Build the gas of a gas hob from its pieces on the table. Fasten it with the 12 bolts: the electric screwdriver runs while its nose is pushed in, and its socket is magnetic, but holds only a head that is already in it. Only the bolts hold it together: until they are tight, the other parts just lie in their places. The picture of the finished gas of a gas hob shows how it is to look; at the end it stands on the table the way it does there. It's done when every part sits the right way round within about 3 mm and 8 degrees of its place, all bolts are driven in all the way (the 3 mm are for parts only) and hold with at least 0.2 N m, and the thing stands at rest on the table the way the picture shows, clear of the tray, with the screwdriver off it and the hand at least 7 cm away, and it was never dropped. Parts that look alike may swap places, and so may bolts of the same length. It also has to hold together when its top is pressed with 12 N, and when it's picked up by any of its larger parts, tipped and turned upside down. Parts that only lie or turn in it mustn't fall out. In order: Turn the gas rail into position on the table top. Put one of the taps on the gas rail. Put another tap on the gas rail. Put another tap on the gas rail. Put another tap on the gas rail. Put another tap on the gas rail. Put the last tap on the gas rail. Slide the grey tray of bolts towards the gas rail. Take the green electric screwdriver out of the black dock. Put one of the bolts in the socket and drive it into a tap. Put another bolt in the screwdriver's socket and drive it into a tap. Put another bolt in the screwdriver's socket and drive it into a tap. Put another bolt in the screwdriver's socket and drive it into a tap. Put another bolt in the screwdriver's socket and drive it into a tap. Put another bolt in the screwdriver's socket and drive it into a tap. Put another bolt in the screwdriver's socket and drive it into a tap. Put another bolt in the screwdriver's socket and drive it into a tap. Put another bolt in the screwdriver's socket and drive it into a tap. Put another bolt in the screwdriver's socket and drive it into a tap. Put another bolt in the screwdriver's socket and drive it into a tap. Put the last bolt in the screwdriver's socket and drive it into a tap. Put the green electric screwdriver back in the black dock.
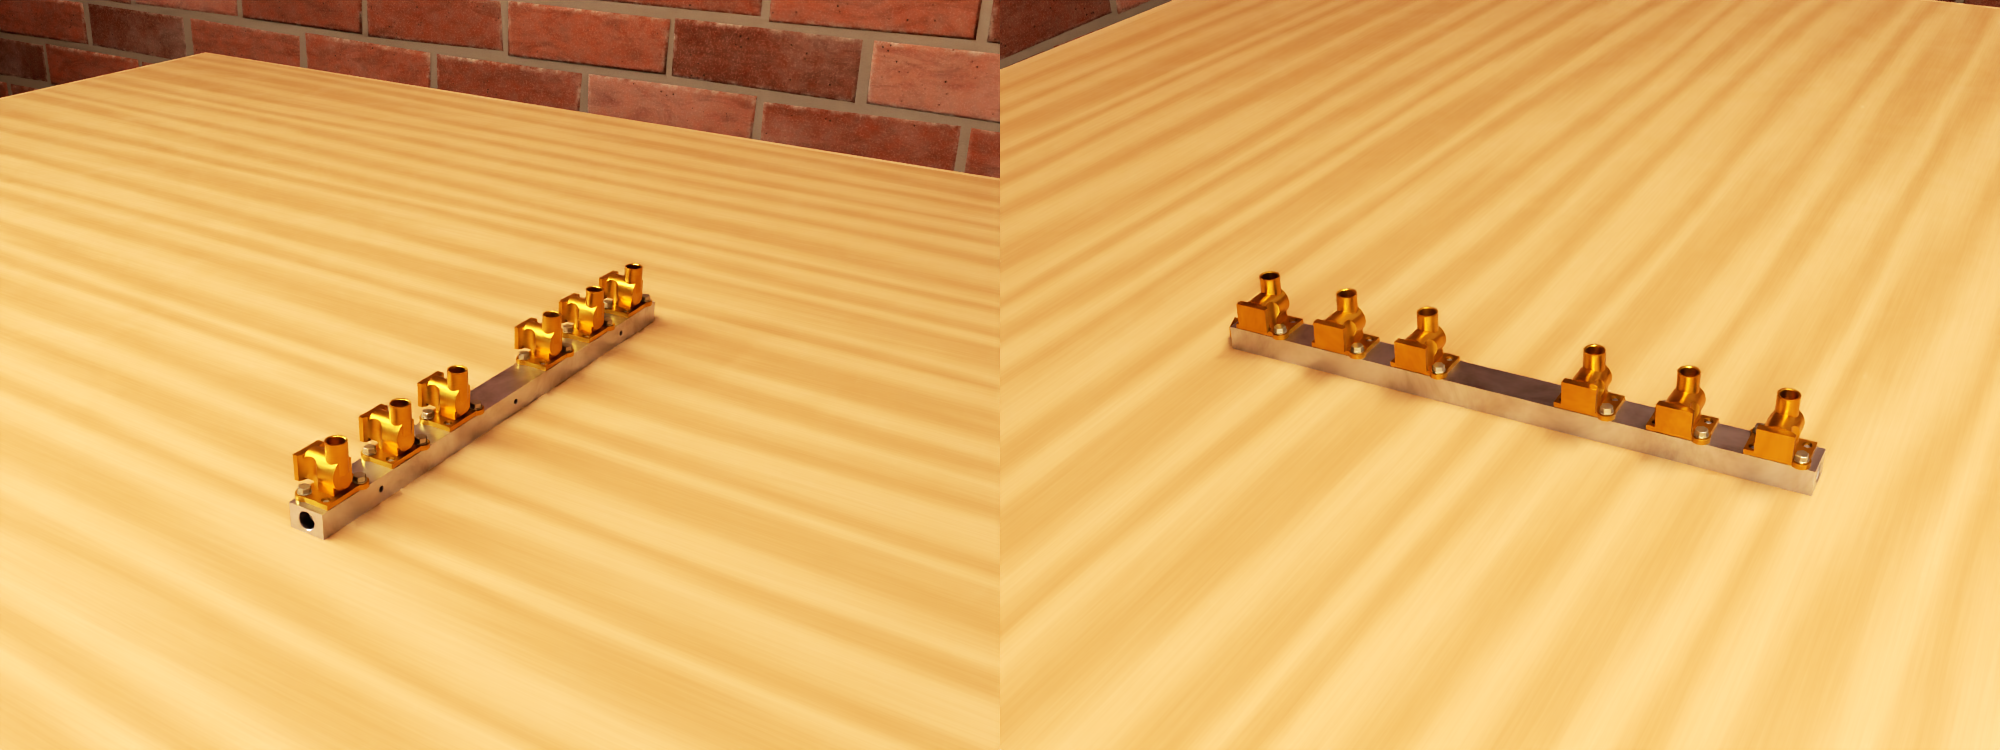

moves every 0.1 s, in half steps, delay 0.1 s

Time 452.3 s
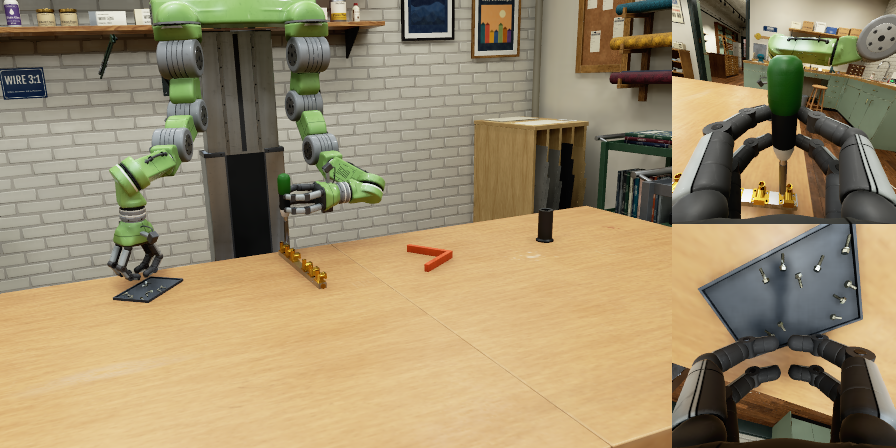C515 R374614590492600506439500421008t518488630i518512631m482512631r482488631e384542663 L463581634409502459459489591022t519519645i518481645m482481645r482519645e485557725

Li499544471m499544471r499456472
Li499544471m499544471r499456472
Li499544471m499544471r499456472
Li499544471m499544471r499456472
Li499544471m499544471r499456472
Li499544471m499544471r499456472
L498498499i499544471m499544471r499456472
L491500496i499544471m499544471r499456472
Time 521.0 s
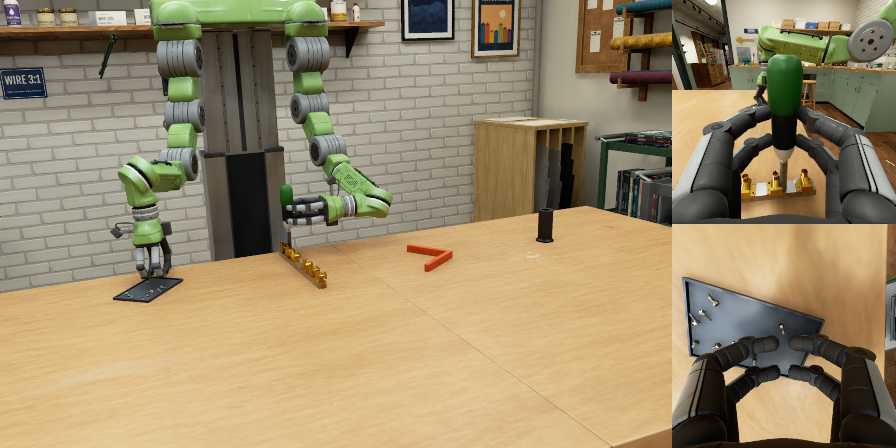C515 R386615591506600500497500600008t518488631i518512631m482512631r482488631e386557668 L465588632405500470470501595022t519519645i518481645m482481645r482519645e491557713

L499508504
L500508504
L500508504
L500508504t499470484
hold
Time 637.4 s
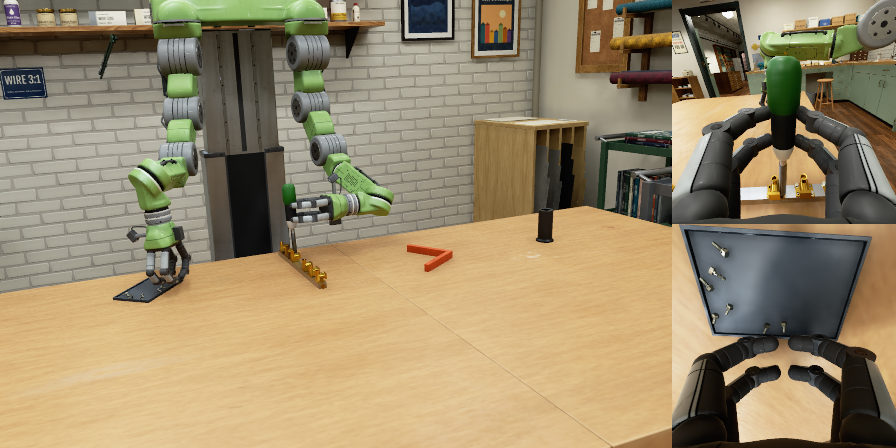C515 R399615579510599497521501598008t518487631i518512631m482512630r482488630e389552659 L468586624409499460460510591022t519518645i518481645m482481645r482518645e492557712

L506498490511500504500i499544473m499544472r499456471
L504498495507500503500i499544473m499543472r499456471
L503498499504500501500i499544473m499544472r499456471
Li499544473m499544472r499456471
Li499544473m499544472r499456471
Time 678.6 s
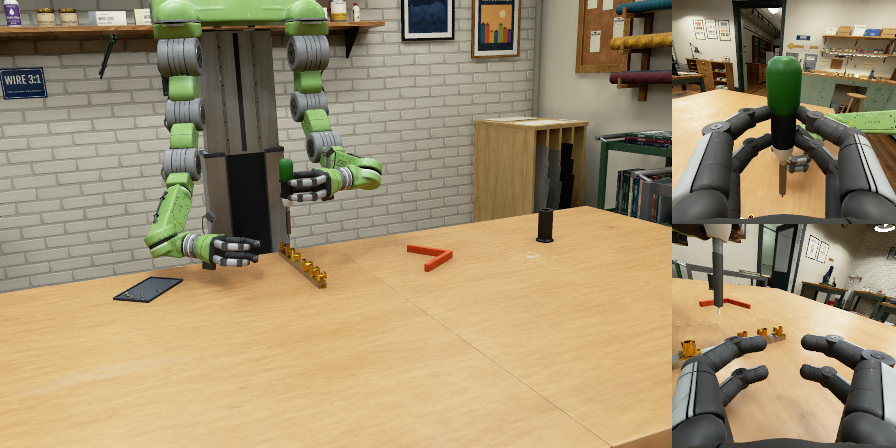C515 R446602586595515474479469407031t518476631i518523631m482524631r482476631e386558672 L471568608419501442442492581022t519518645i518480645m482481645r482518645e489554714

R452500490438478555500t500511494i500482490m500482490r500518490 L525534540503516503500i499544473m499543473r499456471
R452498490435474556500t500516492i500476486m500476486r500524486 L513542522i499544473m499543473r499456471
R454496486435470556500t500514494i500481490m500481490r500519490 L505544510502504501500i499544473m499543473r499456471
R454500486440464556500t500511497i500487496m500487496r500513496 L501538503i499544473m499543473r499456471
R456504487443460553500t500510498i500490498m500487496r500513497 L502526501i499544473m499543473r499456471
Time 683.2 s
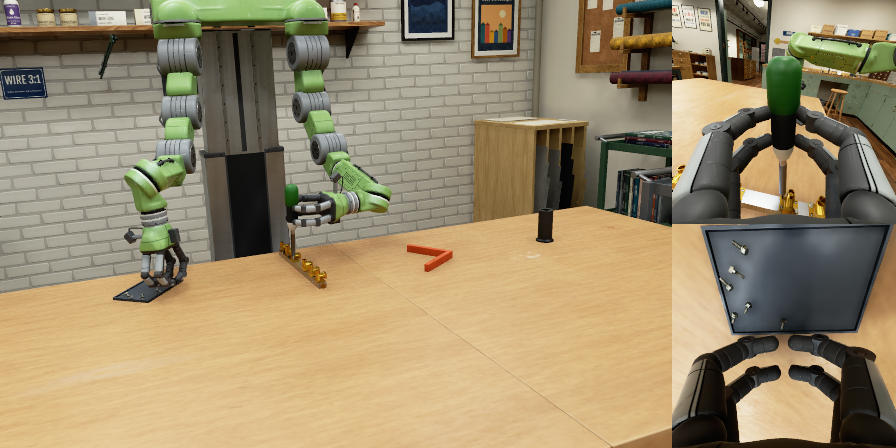C515 R398615574510599496528501596008t518488630i518512631m482512630r482488630e389549653 L470584612414500448449489585022t519518645i518481645m482481645r482518645e492555709

L500498504m499543473r499456471
Lm499543473r499456471
Lm499543473r499456471
Lm499543473
Lm499543473
Lm499543473
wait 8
L499502502499500497500
L499506502
L499504502
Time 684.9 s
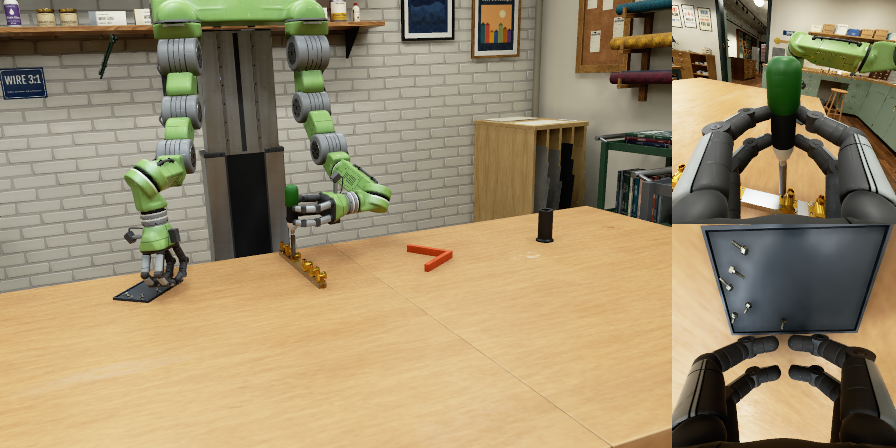C515 R398615574510599496528501596008t518488630i518512631m482512630r482488630e389549653 L470584612414501448448490585022t519518645i518481645m482481645r482518645e492555710

L500500500
L501500503
L500500506
L495502507
L492502503
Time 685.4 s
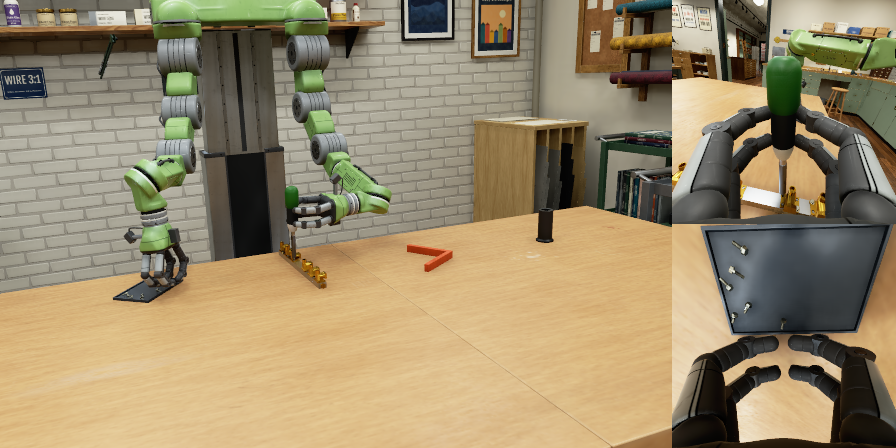C515 R398615574510599496528501596008t518488630i518512631m482512630r482488630e389549653 L470585612415501448448490585021t519518645i518481645m482481645r482518645e492555709

hold
L502498501
hold
hold
hold
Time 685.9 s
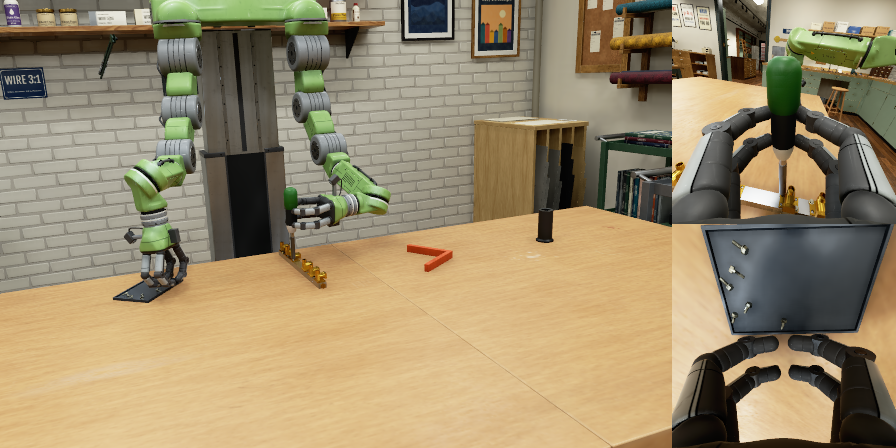C515 R398615574510599496528501596008t518488630i518512631m482512630r482488630e389549653 L469586612414501448448490585021t519518645i518481645m482481645r482518645e492556710

hold
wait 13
L500498504497500501500
L499498508494500500500
L498498512493500497500
L497500514489500496500t499470484
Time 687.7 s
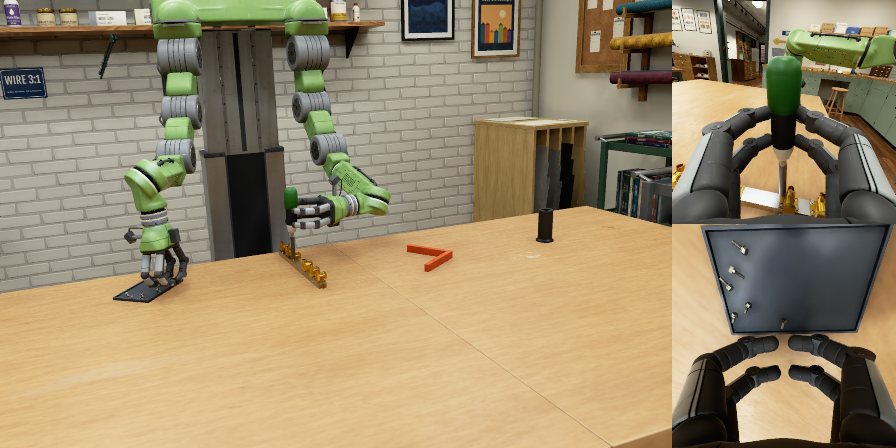C515 R398615574510599496528501596008t518488630i518512631m482512630r482488630e389549653 L469586613415500448448492585021t519518645i518481645m482481645r482518645e492556710

L496500516489500496500
L494498515489500496500
L496496511491500496500
hold
hold
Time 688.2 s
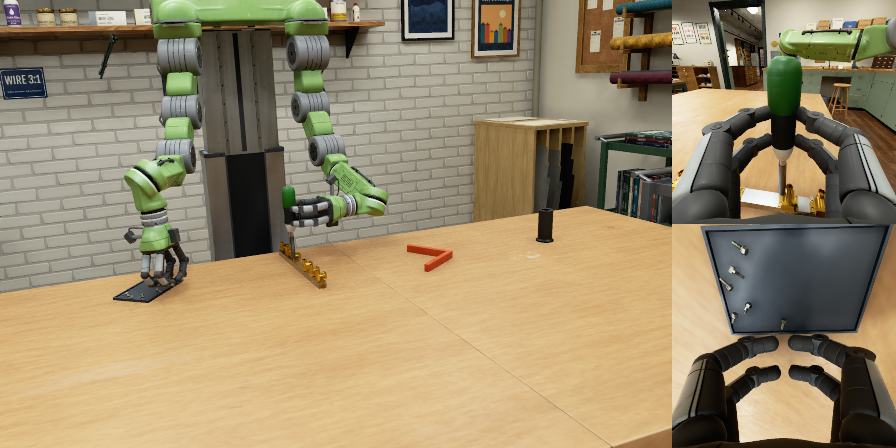C515 R398615574510599496528501596008t518488630i518512631m482512630r482488630e389549653 L468586616415499448448502585022t518518645i518481645m482481645r482518645e490557713

hold
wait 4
L501502503
L501508503
L502508501
L501510503m499543473
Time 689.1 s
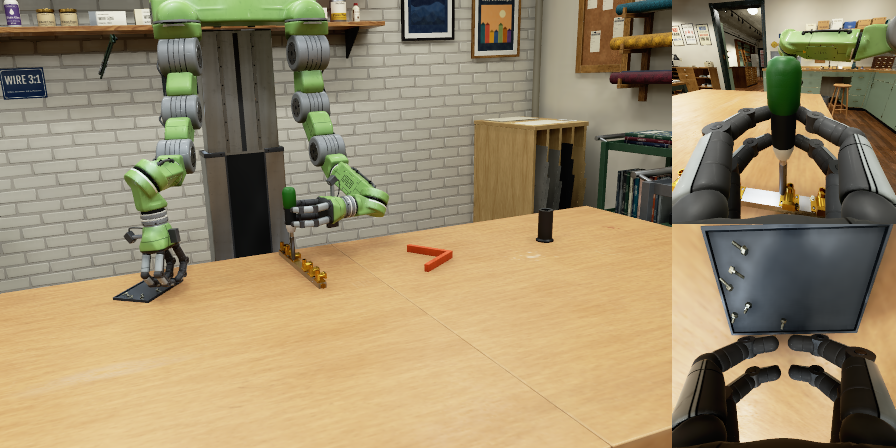C515 R398615574510599496528501596008t518488630i518512631m482512630r482488630e389549653 L469587616415498448448502585022t518518645i518481645m482481645r482519645e491557712

L501510503i499544472m499543473r499456471
L499510502t500470484i499544472m499543473r499456471
L499508504501500498500i499544472m499543473r499456471
Li499544472m499543473r499456471
L500506504i499544472m499543473r499456471
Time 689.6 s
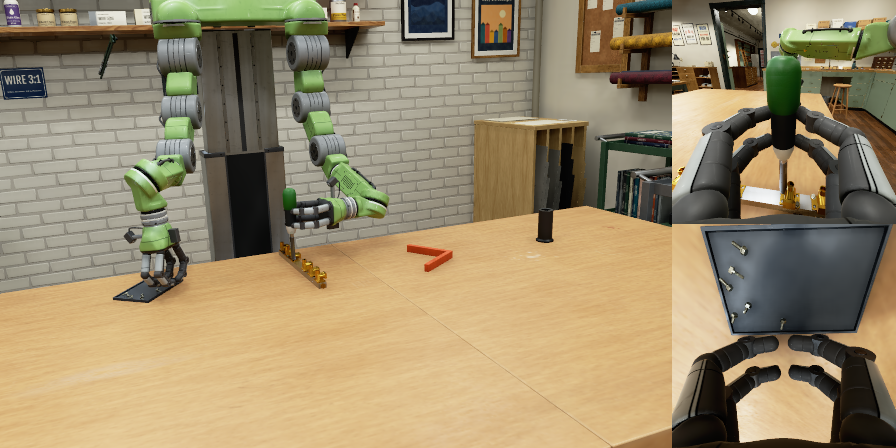C515 R398615574510599496528501596008t518488630i518512631m482512630r482488630e389549653 L469587616415498448448502585022t519518645i518481645m482481645r482519645e491557712

Li499544472m499543473r499456471
L501508503i499544472m499543473r499456471
Li499544472m499543473r499456471
Li499544472m499543473r499456471
Li499544472m499543473r499456471
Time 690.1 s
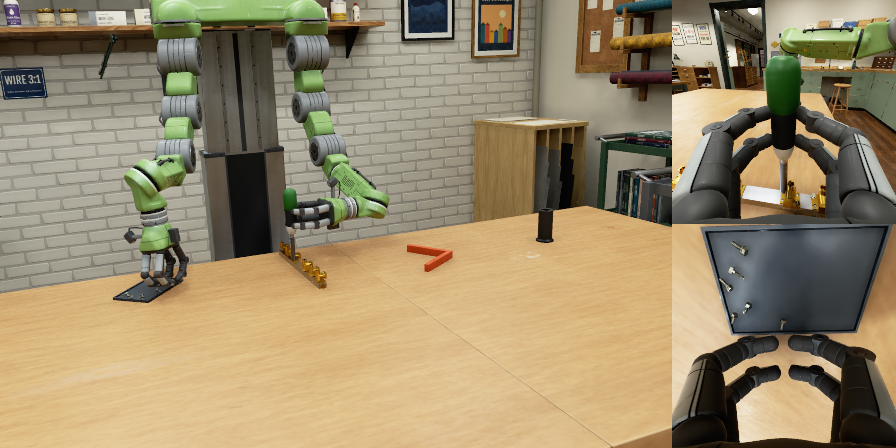C515 R398615574510599496528501596008t518488630i518512631m482512630r482488630e389549653 L469588616415498448448501585022t519518645i518480645m482481645r482519645e491557711

Li499544472m499543473r499456471
Li499544472m499543473r499456471
Li499544472m499543473r499456471
L500508506i499544472m499543473r499456471
Li499544472m499543473r499456471
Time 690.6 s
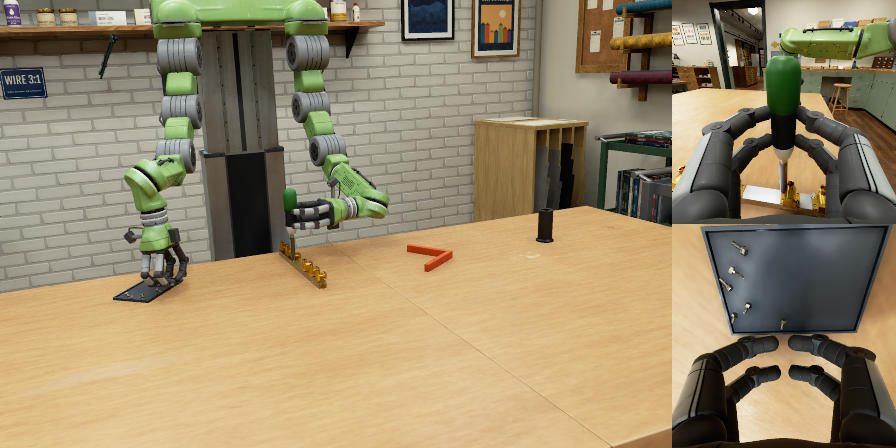C515 R398615574510599496528501596008t518488630i518512631m482512630r482488630e389549653 L469588616415498448448501585022t519518645i518480645m482481645r482519645e491557711

L500508504i499544472m499543473r499456471
Li499544472m499543473r499456471
Li499544472m499543473r499456471
L500508504i499544472m499543473r499456471
Li499544472m499543473r499456471
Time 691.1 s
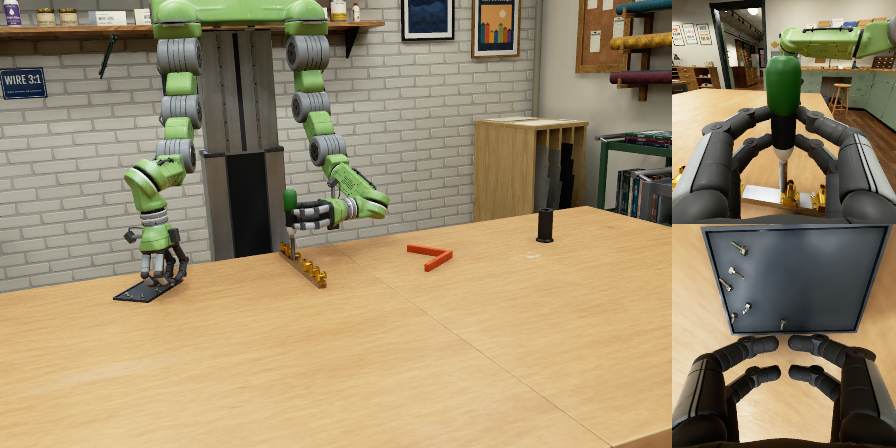C515 R398615574510599496528501596008t518488630i518512631m482512630r482488630e389549653 L469588616415498448448502585022t519518645i518480645m482481645r482519645e491557711

Li499544472m499543473r499456471
L499508504i499544472m499543473r499456471
Li499544472m499543473r499456471
L499508504i499544472m499543473r499456471
Li499544472m499543473r499456471
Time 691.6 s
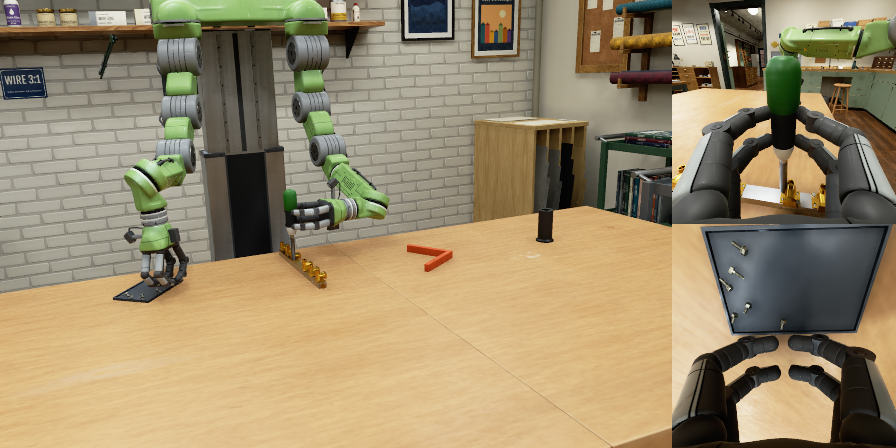C515 R398615574510599496528501596008t518488630i518512631m482512630r482488630e389549653 L469588616415498448448502585022t519518645i518480645m482481645r482519645e491557711

Li499544472m499543473r499456471
Li499544472m499543473r499456471
Li499544472m499543473r499456471
Li499544472m499543473r499456471
Li499544472m499543473r499456471
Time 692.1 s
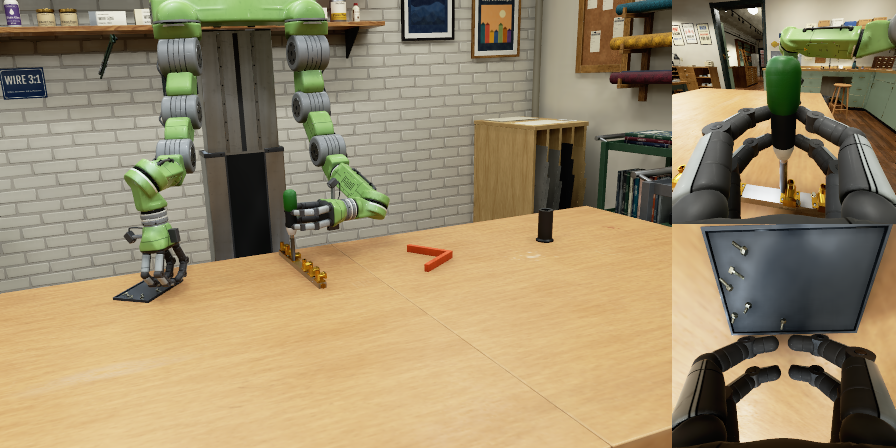C515 R398615574510599496528501596008t518488630i518512631m482512630r482488630e389549653 L469588616415498448448502585022t519518645i518480645m482481645r482519645e491557711

Li499544472m499543473r499456471
Li499544472m499543473r499456471
Li499544472m499543473r499456471
Lt500467482i499541476m499540477r499453468
Li499540476m499540477r499453468
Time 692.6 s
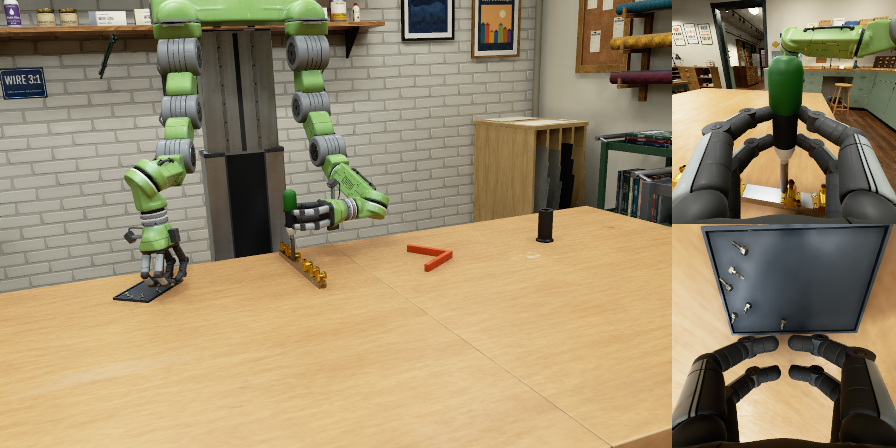C515 R398615574510599496528501596008t518488630i518512631m482512630r482488630e389549653 L469588615415498447447502585021t519520646i518482644m482482644r482520646e491557712

Lm499540476r499454468
Li499542474m499541475r499454469
Lt499469483i499543474
Lm499542475
Lm499542475
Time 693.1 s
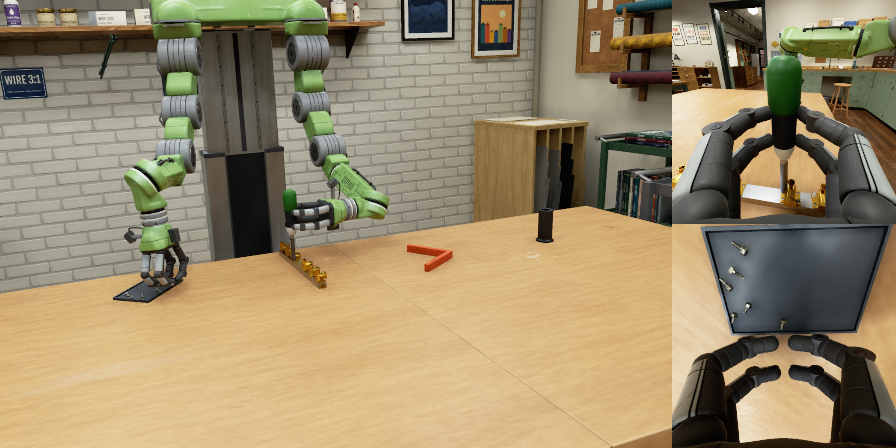C515 R398615574510599496528501596008t518488630i518512631m482512630r482488630e389549653 L469588616415498448448502585022t519519646i518481645m482482645r482519646e491557711

Lm499542475
Lm499542475
Lm499542475
Li499542474m499542475
Li499542474m499542475
Li499542474m499542475
Lm499542475
Lm499542475
Lm499542475
Lm499542475
Lm499542475
L500504504m499542475r499454469
L500498504t500468482i499542474m499542475
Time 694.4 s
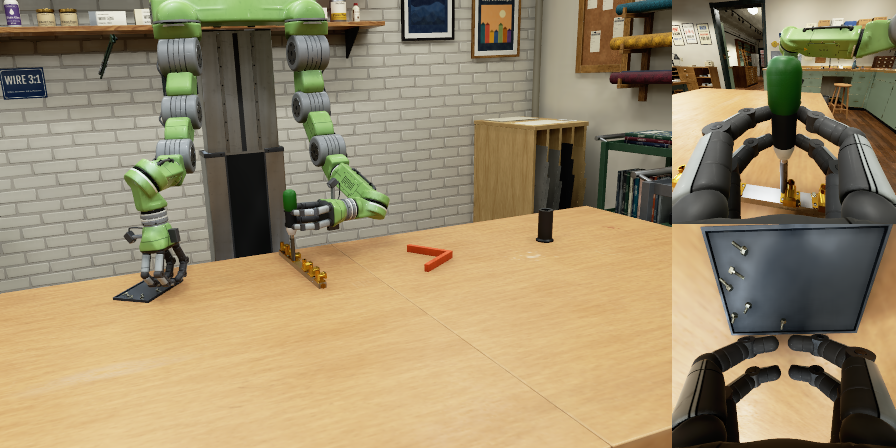C515 R398615574510599496528501596008t518488630i518512631m482512630r482488630e389549653 L469588616415498448448502585022t519519646i518481645m482481645r482519646e491557711

L501494503503500499500m499542475
L505496493509500504500i499542475m499542475
L508500484517500507500i499542475m499542475
L511500476524500509500i499542475m499542475
L515502473528500511500i499543474m499542474r499455468
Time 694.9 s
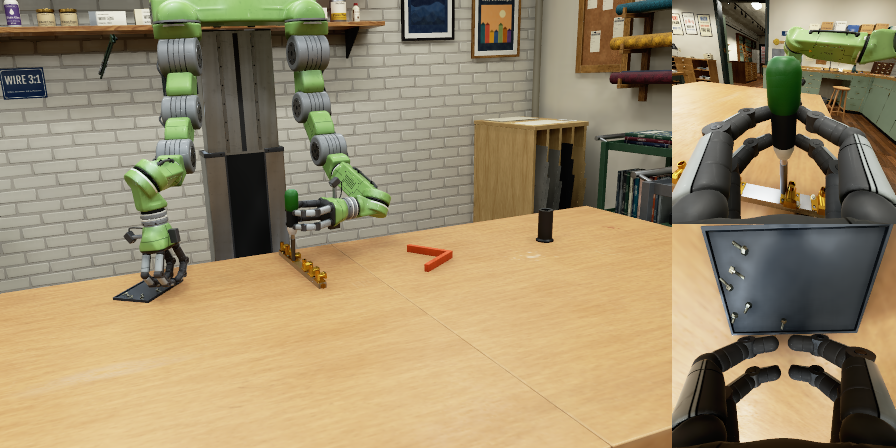C515 R398615574510599496528501596008t518488630i518512631m482512630r482488630e389549653 L470588612415501448448489585022t519518645i518481645m482481645r482519646e492556709

L515504473530500512500i499543474m499542474r499455468
L513506477528500511500t500469483i499543474m499542475r499455469
L509504482521500508500i499543474m499542474r499455469
L504498489513500505500i499543474m499542474r499455469
L501484496i499543474m499542474r499455469
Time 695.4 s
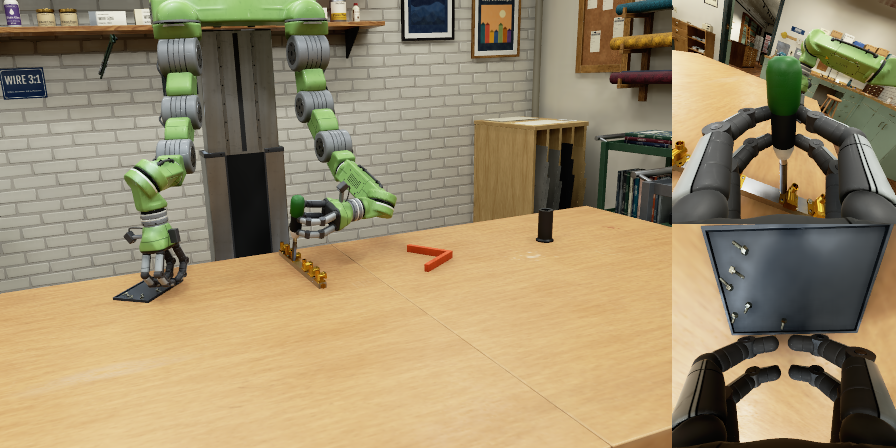C515 R398615574510599496528501596008t518488630i518512631m482512630r482488630e389549653 L473589607414503449450468581022t519518645i518481645m482481645r482519645e496552702

L498464499501498498500i499543474m499543474r499455469
L494446498497496497500i499543474m499543474r499455469
L486438486491492495500i499543474m499543474
L476442469484486492500i499543474m499543474
L466446455478480489500m499543474
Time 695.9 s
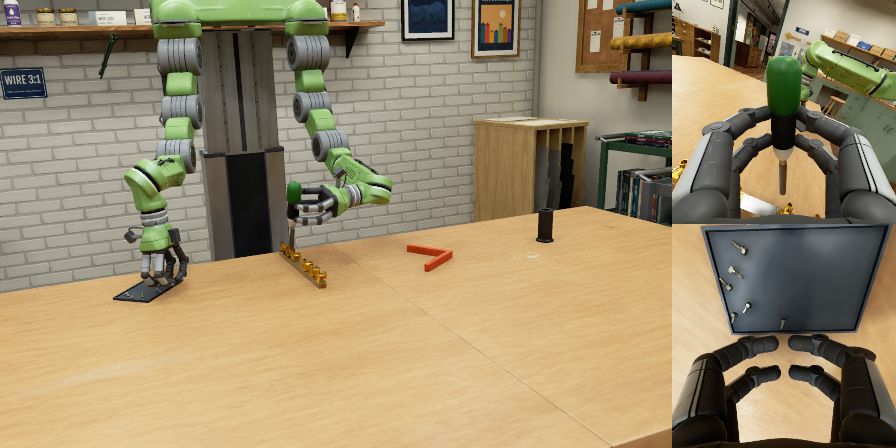C515 R398615574510599496528501596008t518488630i518512631m482512630r482488630e389549653 L471578604417505445446471579022t519518645i518481645m482481645r482519645e493553705

L465450448477478487500m499543474
L466452448477478487500m499543474r499456470
L468454455479480488500m499543474r499456470
L472460468481482488500m499543474r499456470
L477468476485484490500m499543474
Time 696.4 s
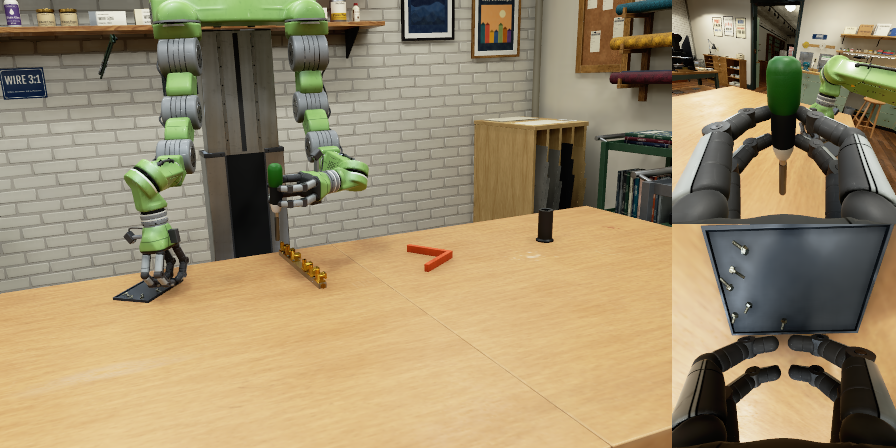C515 R398615574510599497528501596008t518488630i518512631m482512630r482488630e389549653 L462566590428502430430492571022t519518645i518481645m482481645r482519645e487553708

L481476482488486493500m499543474
L484482485491490496500m499543474
L491488490493494497500m499543474
L497492497m499543474
L499496502m499543474
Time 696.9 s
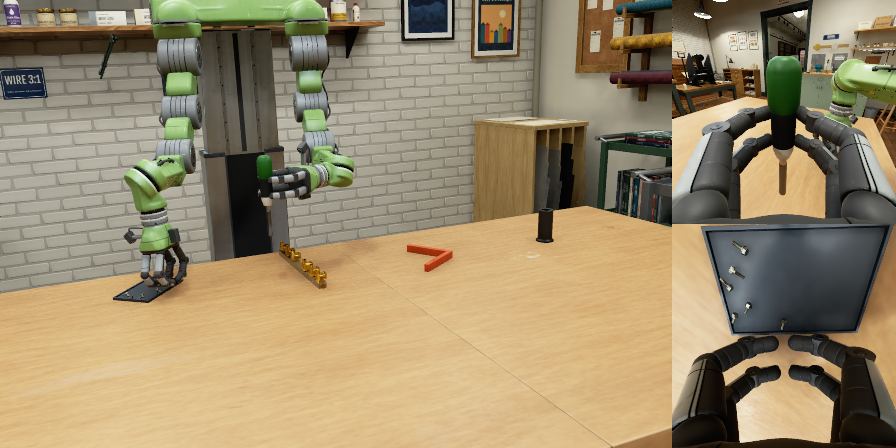C515 R398615574510599496528501596008t518488630i518512631m482512630r482488630e389549653 L458562585435499424424502565022t519518645i518481645m482481645r482519645e484553709

Lm499543474
Lm499543474
Lm499543474
R500498504 L500496506m499543474 B501500500
R498498510 L498496510m499543474e499492504 B504500500
R496498516e498508512 L496498516m499543474 B507500500
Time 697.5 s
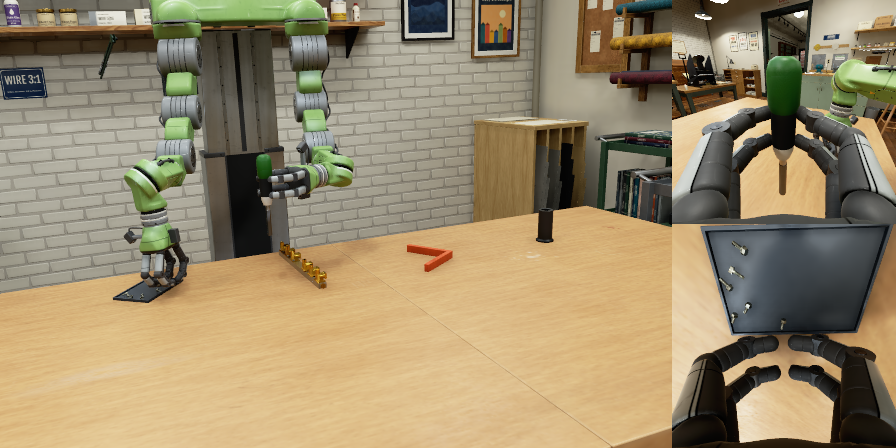C515 R398615574510599497528501596008t518488630i518512631m482512630r482488630e389549653 L458561586435499424424502565022t519518645i518481645m482481645r482519645e484554709

R495498519 L495500519m499543474 B509500500
R493500523 L493502523m499543474 B511500500
R491496524 L490494526m499543474 B514500500
R489498528 L488498530m499543474 B515499500
R490500531 L490498531m499543474 B515499500
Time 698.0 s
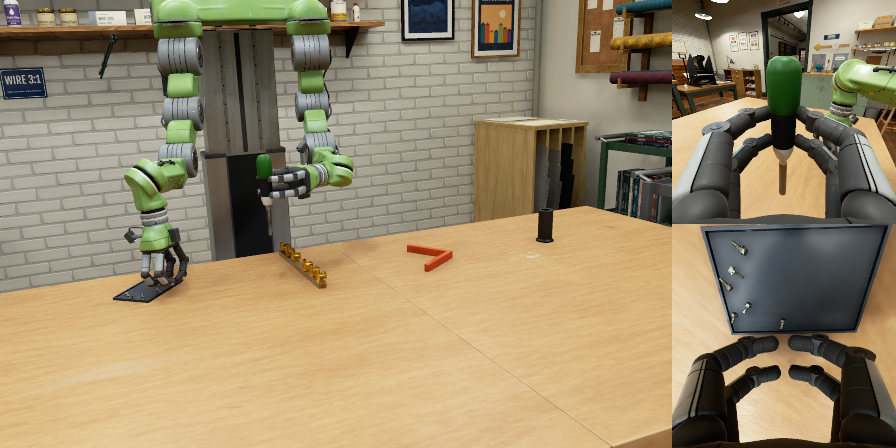C515 R398615574510599496528501596008t518488630i518512631m482512630r482488630e390553653 L458561585435499424424502565022t519518645i518481645m482481645r482519645e485555709

R490498531 L490498531m499543474 B515500501
R490498531 L488496530m499543474 B515500501
R492498527 L492496527m499543474 B513500500
R493498523 L494498521m499543474 B511500500
R493498519 L495498519m499543474e497494512 B509500500
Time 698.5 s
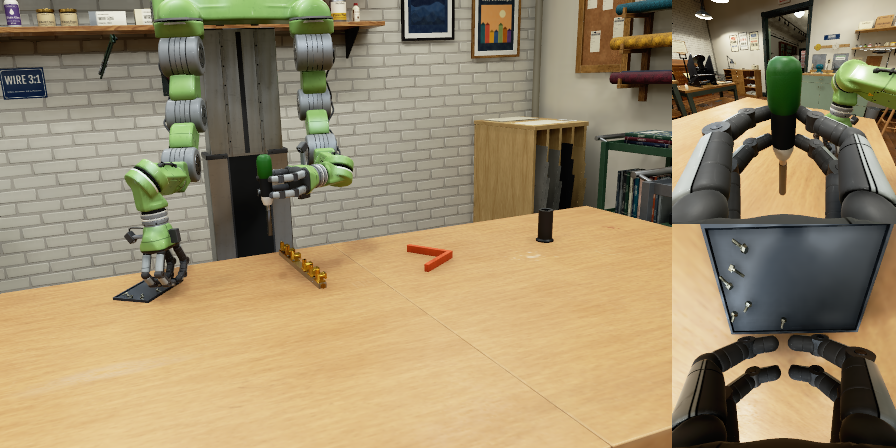C515 R398615574510599496528501596008t518488630i518512631m482512630r482488630e391555653 L458561585435499424424502565022t519518645i518481645m482481645r482519645e486556709

R496498516 L496496516m499543474 B507500500
R497498507 Lm499543474
Lm499543474
L500496504m499543474
Lm499543474
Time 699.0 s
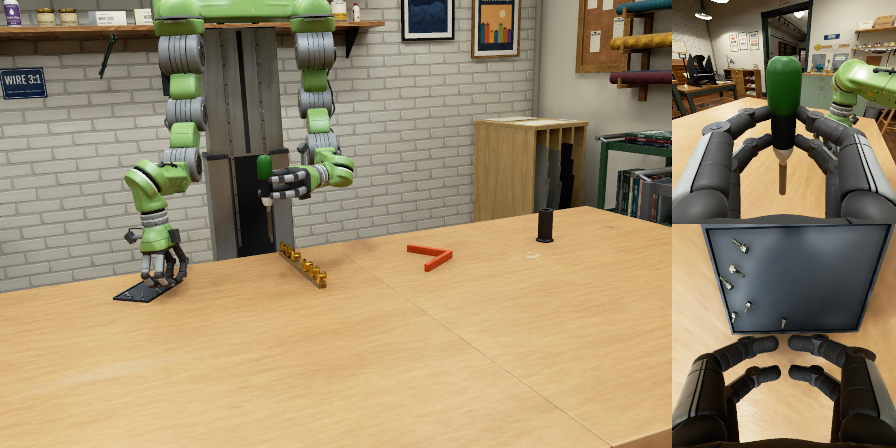C515 R398615574510599497528501596008t518488630i518512631m482512630r482488630e392555653 L459562585435499424424502565022t519518645i518481645m482481645r482519645e486555709

R501498503
hold
hold
hold
hold
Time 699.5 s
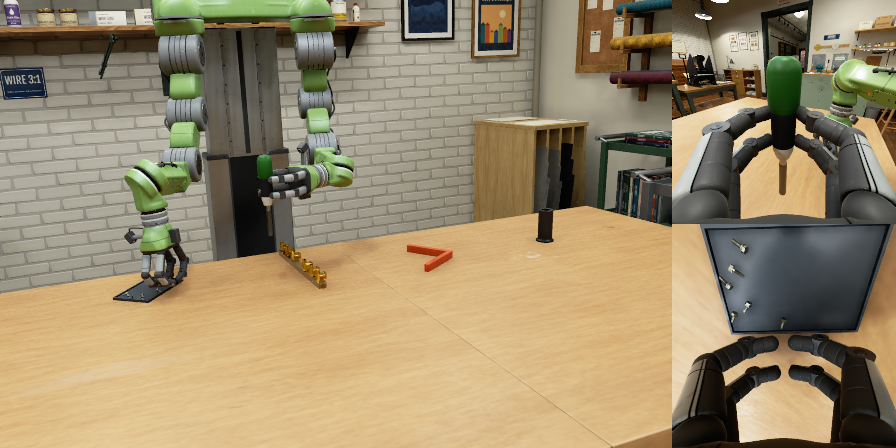C515 R398615574510599497528501596008t518488630i518512631m482512630r482488630e392555653 L459562585435499424424502565022t519518645i518481645m482481645r482519645e486555709

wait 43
Li500543473
hold
hold
hold
hold
hold
hold
hold
hold
hold
hold
hold
hold
hold
hold
hold
hold
hold
hold
hold
R496502505500496500500
R491510507499490502500
R490518509499490502500
R493520506499492502500
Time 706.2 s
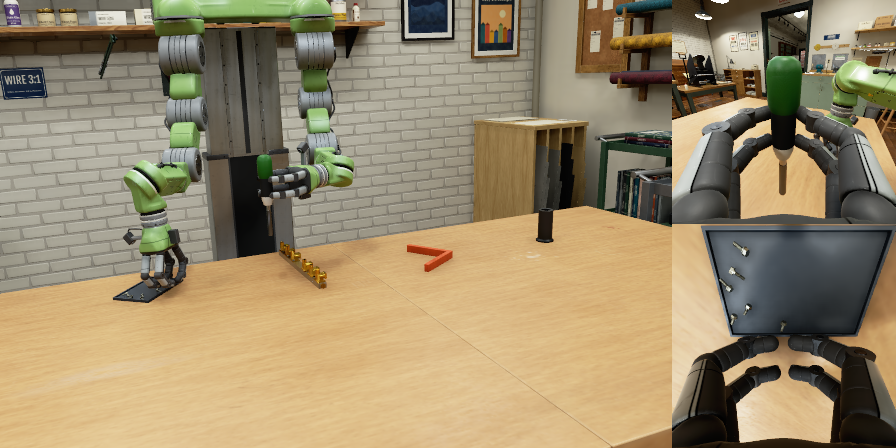C515 R397616574509600497524501597008t518488630i518512631m482512630r482488630e392556654 L459561585435499424424502565022t519518645i518481645m482481645r482519645e486555709

R497518503
R499518504
R500512504
hold
Rt500504501i500497501m500495500r500505500
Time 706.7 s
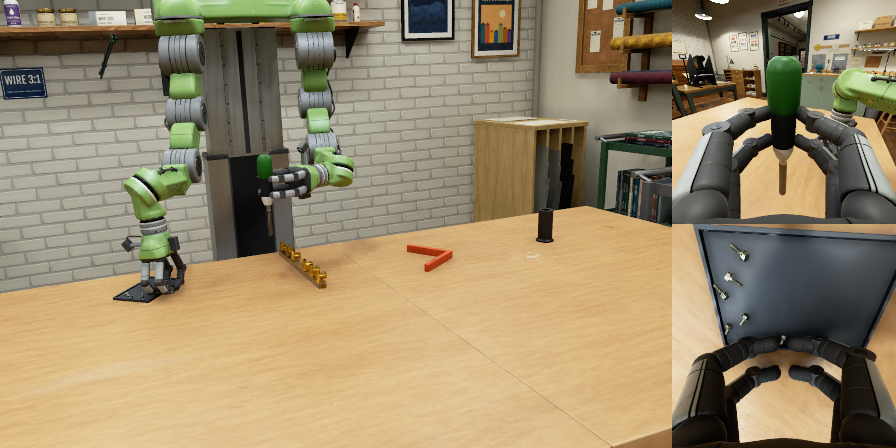C515 R396620575509600497522501598007t518488629i518511629m482512630r482488630e392556654 L459561585435499424424502565022t519518645i518481645m482481645r482519645e486555709

hold
Ri500497501m500495500
Rt500502502i500497502m500495500r500505500
Rt500502502i500497502
Rt500500502i500502502r500503500
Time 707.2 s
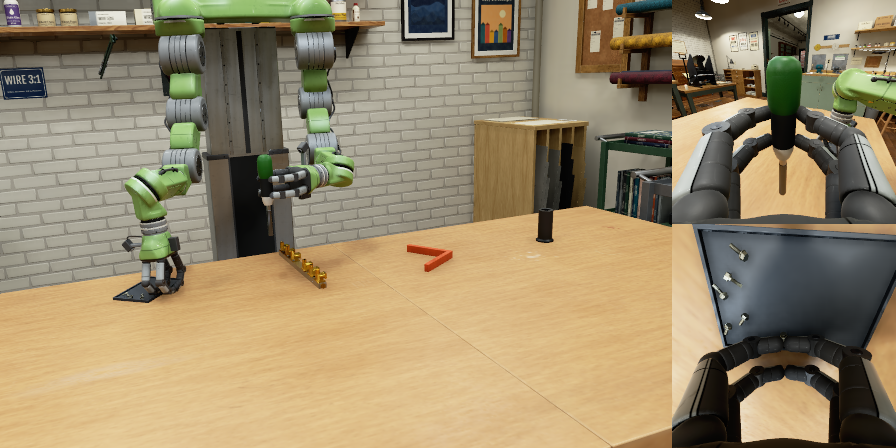C515 R396620575508600497522501598000t518493629i518508629m482507631r482493631e392556654 L459561585435499424424502565022t519518645i518481645m482481645r482519645e486555709

R500504504t500499500i500499500m500497498r500503498
R500500504t500501499i500496498m500494496r500505496
R499490502
R499480502t500502499m500494496r500506496
R499474502t500503498i500496498m500493496
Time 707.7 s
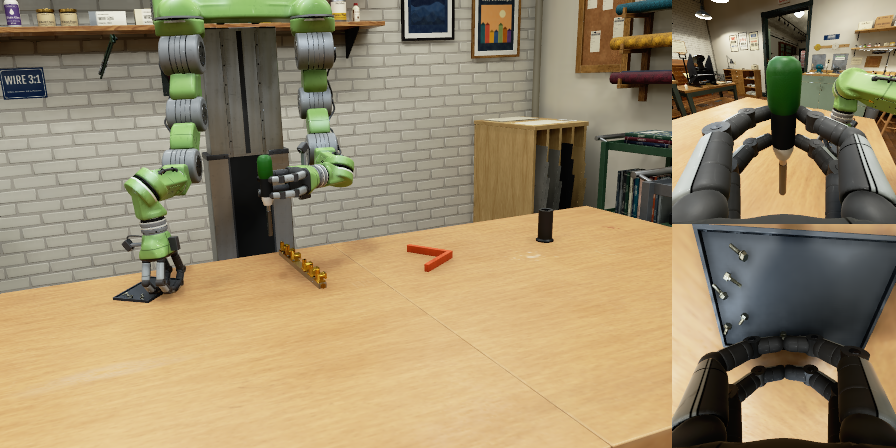C515 R396619575509600497522501598000t518493630i518507629m482506631r482494630e392556654 L459562585435499424424502565022t519518645i518481645m482481645r482519645e486555709

R499474504t500504498i500495498m500492496r500507496
R499480502i500494497m500492495r500508495
Rt500505497m500491495r500509495
Ri500493496
hold
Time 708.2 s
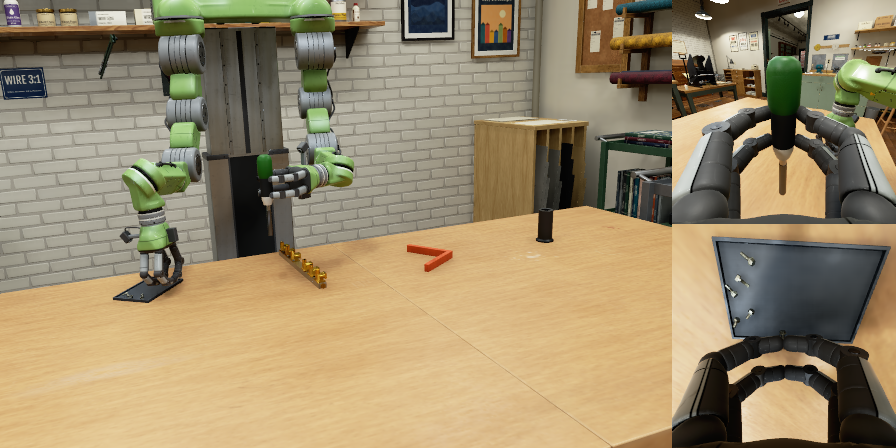C515 R396615575509600497522501598000t518493630i518507630m482506630r482494630e392555654 L459561585435499424424502565022t519518645i518481645m482481645r482519645e486555709

hold
hold
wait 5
R501488503
R501476503501502498500
R506474502503512493500
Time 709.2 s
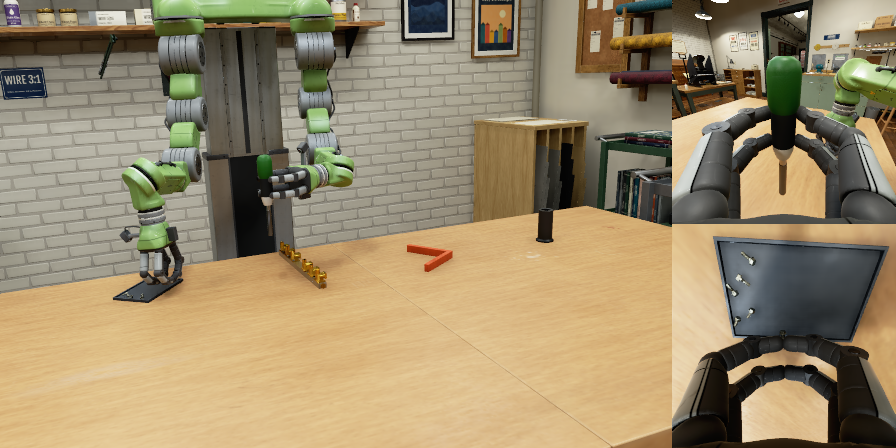C515 R396613575509600497522501597000t518493630i518507630m482506630r482494630e392555654 L459561585435499424424502565022t519518645i518481645m482481645r482519645e486555709

R513484505505524487500
R517492507507532483500
R518496509507534483500
R519496507507534483500
R519496505507534483500
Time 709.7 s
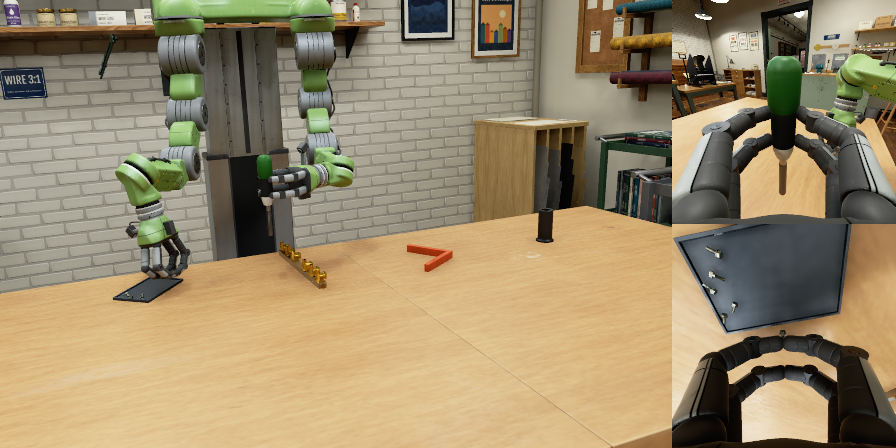C515 R400610576521598498544492589000t518493630i518507630m482506630r482494630e391554654 L459561585435499424424502565022t519518645i518481645m482481645r482519645e486555709

R519496505507532483500
R521496506507532481500
R520494508507532481500
R520494508507534483500
R520496508507534483500
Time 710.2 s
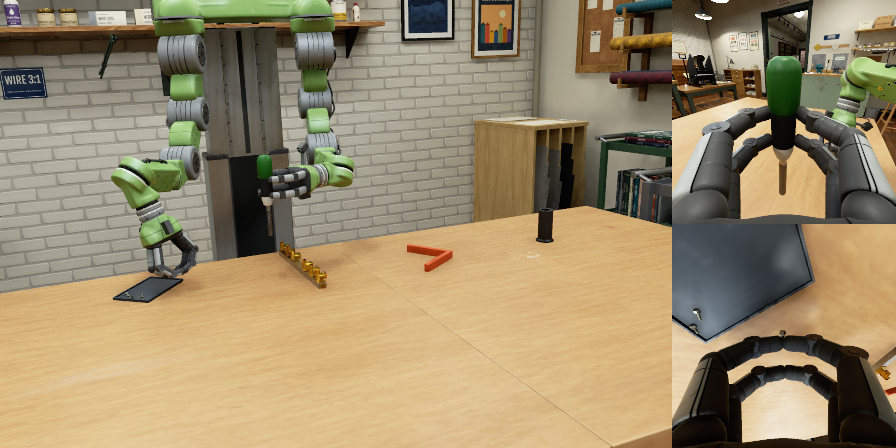C515 R406609577536593495568477569000t518493630i518507630m482506630r482494630e390554657 L459561585435499424424502565022t519518645i518481645m482481645r482519645e486555709

R520496508507532481500
R520498510509532482500
R520496508509530482500
R520496508511530483500
R519494507512530481500
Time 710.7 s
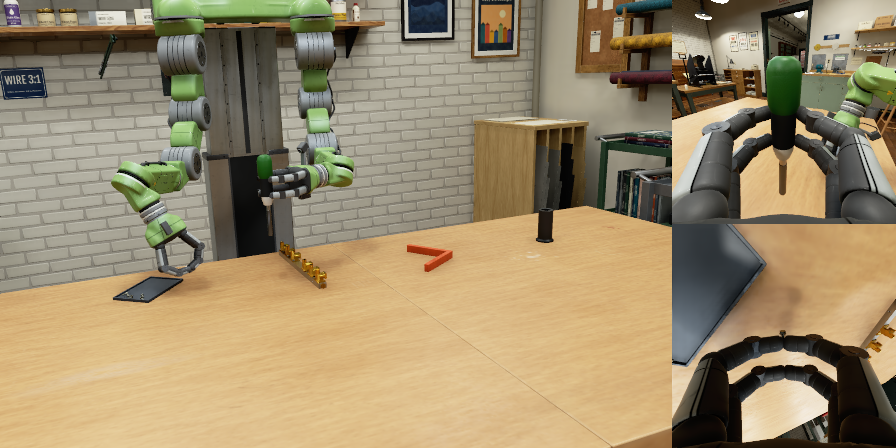C515 R411609578548588491579462548000t518493630i518507630m482506630r482494630e390555660 L459561585435499424424502565022t519518645i518481645m482481645r482519645e486555709

R519496505514530482500
R519496505514530482500
R519496505514528480500
R521496506514528480500
R521498506516528481500
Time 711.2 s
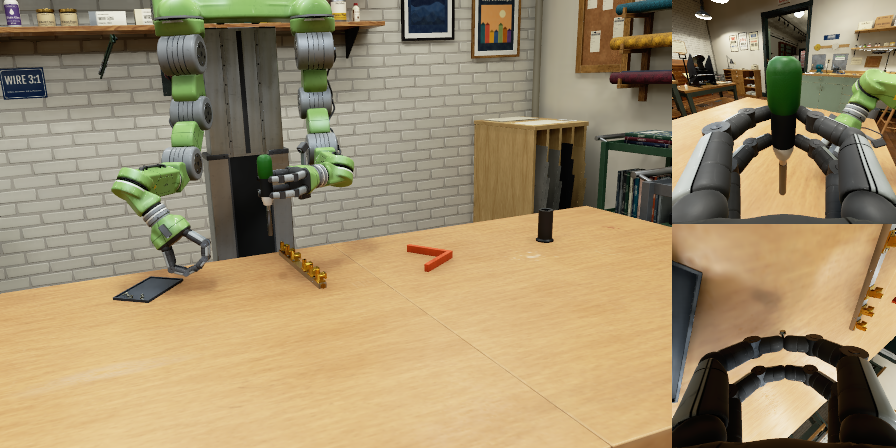C515 R417608579560579487580442517000t518493630i518507630m482506630r482494630e390556664 L459561585435499424424502565022t519518645i518481645m482481645r482519645e486555709

R521496506516528481500
R519494507517526479500
R518496509517524479500
R519496507520524478500
R519496505520524478500
